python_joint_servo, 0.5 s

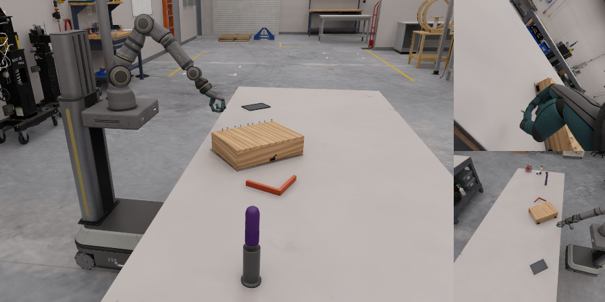R joints -36 28 -32 116 4 2 8, 531 32 95, 3 -13 -99, 100 -3 4, 0, tips 15 34 90, 16 45 92, 6 37 58. Torso joints 510. Base. Camera 864 -1579 607, -16 90 -40, 98 17 -1
arm.servo_j([-0.636, 0.486, -0.567, 2.033, 0.062, 0.035, 0.133])
arm.gripper.move(0.000)
arm.move_thumb(0.015, 0.034, 0.090)
arm.move_index(0.016, 0.045, 0.092)
arm.move_middle(0.006, 0.037, 0.058)
torso.move(0.510)
base.move(0.000, 0.000, 0.000)

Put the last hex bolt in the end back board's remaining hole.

arm.servo_j([0.543, 0.483, 0.389, 1.950, -0.315, 0.032, -0.294])
arm.move_thumb(0.015, 0.035, 0.089)
arm.move_index(0.016, 0.043, 0.091)
arm.move_middle(0.006, 0.037, 0.057)
